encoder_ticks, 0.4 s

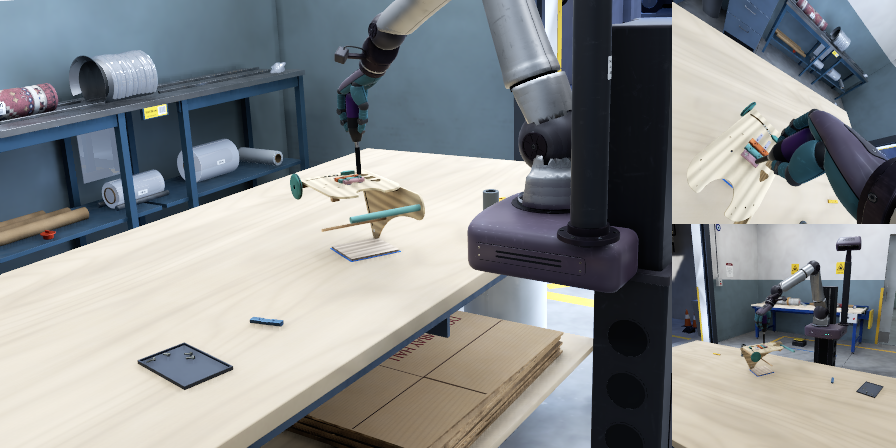R joints 11 23 -10 93 11 27 -11, 599 -170 295, 0 -2 -100, 96 -29 1, 26, tips 15 25 124, 21 66 125, 3 66 125, -12 61 122, -28 62 109. Torso joints 675. Base. Camera -511 1321 622, 60 -75 -28, -79 -60 -6
2179,2305,1933,3110,2172,2354,1918,26,15,25,124,21,66,125,3,66,125,-12,61,122,-28,62,109,675,0,0,2048

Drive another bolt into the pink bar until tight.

2180,2304,1933,3112,2173,2353,1915,11,18,59,111,20,45,118,5,55,121,-12,61,122,-27,62,109,675,0,0,2048
